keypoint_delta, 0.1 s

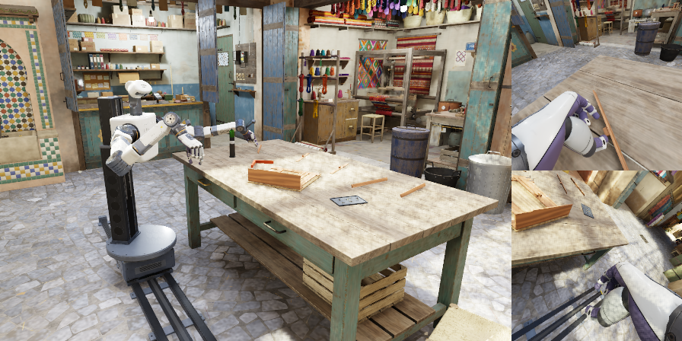R -290 426 1612, 0 100 0, 92 0 -40, 21, tips 15 22 125, 15 72 125, 7 43 75, -10 40 66, -21 39 59. L 3 566 2658, 50 87 -5, -11 0 -99, 20, tips 15 -22 124, 15 -71 126, 6 -44 74, -10 -40 66, -21 -39 59. Base. Camera 609, 0 28 96, 100 1 0

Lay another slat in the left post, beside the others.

R500500500504500498496500502t500500500i500500500m500500500r500500500l500500500 L499512498500500495501500504t500500500i500500500m500500500r500500500l500500500
